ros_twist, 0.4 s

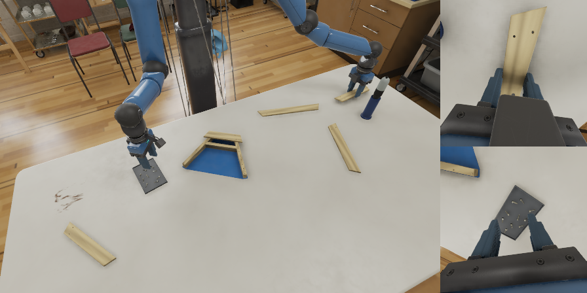R 434 -380 123, 0 1 -100, 81 -59 -1, 48. L 364 654 27, 0 0 -100, -100 -7 0, 38. Base. Camera 1054 -311 832, -61 21 -76, 38 92 -6

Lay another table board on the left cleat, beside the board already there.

right_twist: {linear: {x: 0.000, y: 0.000, z: 0.000}, angular: {x: 0.00, y: 0.00, z: 0.00}}
right_gripper: {position: 0.048}
left_twist: {linear: {x: -0.001, y: 0.002, z: 0.081}, angular: {x: 0.00, y: 0.00, z: 0.00}}
left_gripper: {position: 0.000}
cmd_vel: {linear: {x: 0.000, y: 0.000}, angular: {z: 0.000}}
